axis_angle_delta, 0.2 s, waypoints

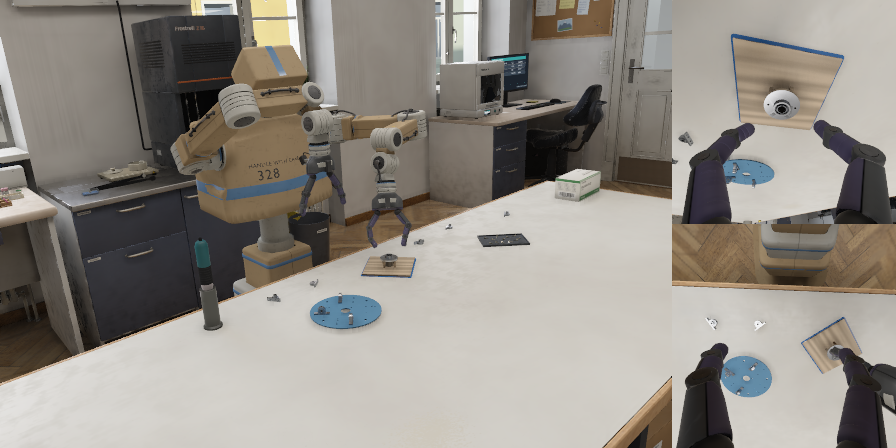R 345 -41 215, 0 0 -100, 0 100 0, 126, tips 0 -74 146, 0 74 147. L 442 120 80, 23 -20 -95, 66 75 0, 69, tips 0 43 146, 0 -43 146. Base. Camera 1538 -956 643, -74 60 -31, 64 77 -7

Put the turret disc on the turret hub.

right position: 5.9 -5.8 -3.9; rotation: 0.21 -0.26 0.94 15.0; gripper: 8.8; thumb: 0.0 1.9 0.0; index: 0.0 -2.6 0.0
left position: 0.0 0.0 0.0; gripper: 6.9; thumb: 0.0 0.0 0.0; index: 0.0 0.0 0.0
